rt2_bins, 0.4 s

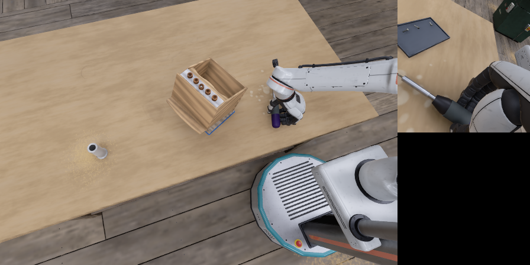R 465 216 24, 9 14 -99, -35 -92 -16, 30, tips 22 38 176, 29 89 178, 6 89 178, -18 88 172, -39 88 155. Base. Camera 198 706 838, 32 -14 -94, -32 -95 3

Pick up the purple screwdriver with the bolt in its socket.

0 129 128 139 128 128 128 227 128 128 128 128 128 128 128 128 128 128 129 128 128 128 128 128 128 128
